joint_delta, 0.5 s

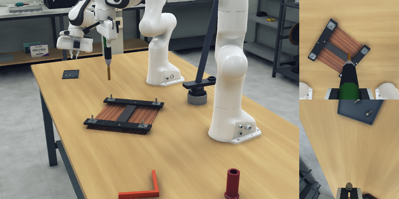R joints -63 8 36 141 35 34 -149, 502 -547 154, 23 32 -92, -97 1 -24, 3. L joints 24 1 22 116 -1 63 48, 445 -44 345, 1 0 -100, 1 -100 0, 30. Camera 908 1616 789, -34 -86 -39, -93 38 -1

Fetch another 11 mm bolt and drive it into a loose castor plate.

R522420521542709605751498 L555668520241430603580471
